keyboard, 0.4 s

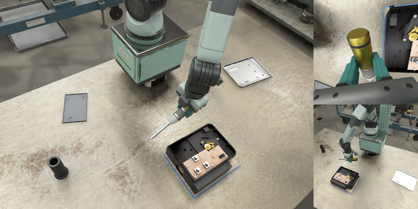R 153 663 485, -4 99 14, 63 14 -76, 33. Camera 829, 6 80 60, 100 -8 0

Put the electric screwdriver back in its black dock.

> a42 r16 s53 i6 e11 l6 x33
